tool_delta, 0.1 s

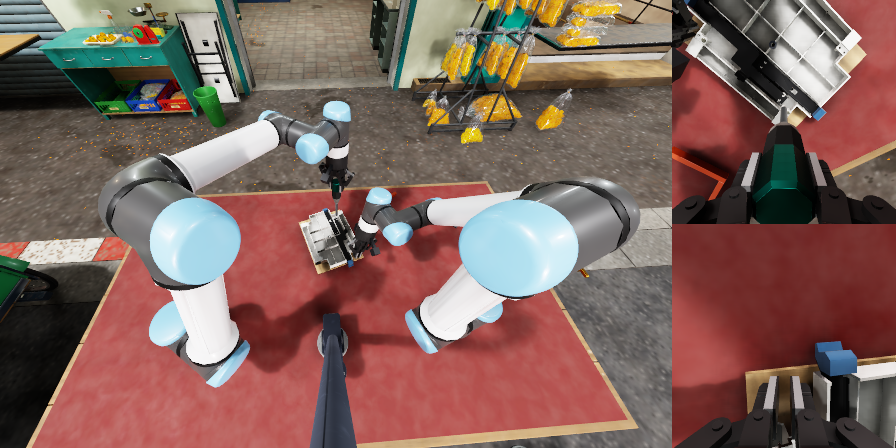R 90 818 413, -18 95 -24, -90 -26 -34, 9. L 2 621 599, 0 100 -3, -90 1 44, 33. Camera 852, 0 83 56, 100 0 0

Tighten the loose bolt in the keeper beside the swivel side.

R500499507499501500501 L500500505500500500467
